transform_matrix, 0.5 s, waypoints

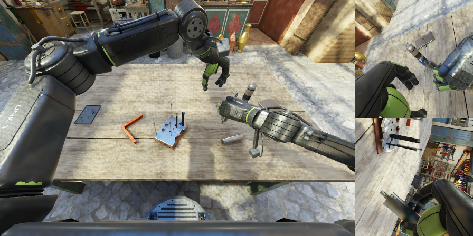R 468 -215 192, 79 -30 -53, 34 94 -3, 22, tips 21 25 125, 24 63 125, 6 60 124, -10 43 56, -22 42 51. L 484 -130 295, 0 0 -100, -47 88 0, 46, tips 15 -16 124, 24 -77 125, 7 -77 125, -10 -40 66, -21 -39 59. Base. Head 0 50. Camera 100 -3 567, 64 0 -77, 0 -100 0
right matrix: -0.509 0.338 0.791 0.468 0.153 0.941 -0.303 -0.215 -0.847 -0.033 -0.531 0.192; gripper: 0.022; thumb: 0.021 0.025 0.125; index: 0.024 0.063 0.125; middle: 0.006 0.060 0.124; ring: -0.010 0.043 0.056; little: -0.022 0.042 0.051
left matrix: -0.881 -0.473 -0.001 0.484 -0.473 0.881 -0.003 -0.130 0.002 -0.003 -1.000 0.295; gripper: 0.046; thumb: 0.015 -0.016 0.124; index: 0.024 -0.077 0.125; middle: 0.007 -0.077 0.125; ring: -0.010 -0.040 0.066; little: -0.021 -0.039 0.059
base: 0.000 0.000 0.000
head: 0.001 0.872

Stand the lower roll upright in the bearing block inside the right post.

right matrix: -0.231 0.278 0.932 0.472 -0.066 0.952 -0.300 -0.146 -0.971 -0.131 -0.202 0.192; gripper: 0.006; thumb: 0.019 0.047 0.118; index: 0.022 0.052 0.122; middle: 0.005 0.051 0.119; little: -0.021 0.041 0.052
left matrix: -0.866 -0.500 0.000 0.485 -0.500 0.866 0.003 -0.130 -0.001 0.002 -1.000 0.295; gripper: 0.045; thumb: 0.015 -0.017 0.124; index: 0.023 -0.077 0.126; middle: 0.007 -0.078 0.125; ring: -0.010 -0.041 0.066
head: 0.007 0.872
